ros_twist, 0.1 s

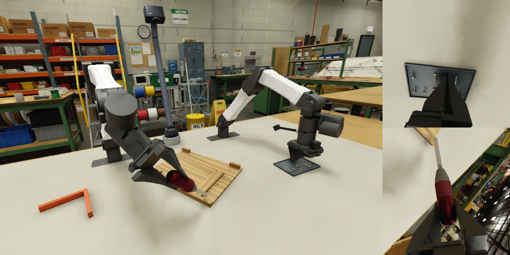R 551 -129 910, 61 51 -61, -1 77 64, 35. L 440 400 775, -1 0 -100, 8 100 0, 1. Camera 891 -222 1161, -88 34 -33, 38 93 -5

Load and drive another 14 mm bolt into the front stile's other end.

right_twist: {linear: {x: 0.000, y: 0.000, z: 0.000}, angular: {x: 0.00, y: 0.00, z: 0.00}}
right_gripper: {position: 0.025}
left_twist: {linear: {x: 0.000, y: 0.000, z: 0.000}, angular: {x: 0.00, y: 0.00, z: 0.00}}
left_gripper: {position: 0.000}
